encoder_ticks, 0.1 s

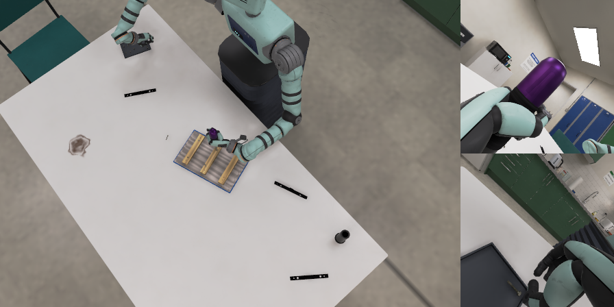R joints 69 74 -93 72 -103 116 -21, 383 -460 32, -8 2 -100, -97 21 8, 2, tips 14 29 91, 15 50 92, 5 37 62. L joints 16 26 5 94 140 -72 26, 477 187 186, -20 -97 12, -97 18 -14, 0, tips 31 -52 87, 16 -28 62, 5 -27 62. Torso joints 220. Base. Camera 833 875 1909, -19 -29 -94, -76 65 -5
2837,2890,995,2867,882,3365,1812,2,14,29,91,15,50,92,5,37,62,2229,2341,2110,3113,3646,1227,2344,0,31,-52,87,16,-28,62,5,-27,62,220,0,0,2048

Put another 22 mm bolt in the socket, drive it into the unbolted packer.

2837,2890,995,2867,882,3366,1812,2,14,29,91,15,50,92,5,37,62,2227,2339,2111,3115,3641,1232,2343,0,28,-63,80,16,-38,41,5,-37,46,220,0,0,2048
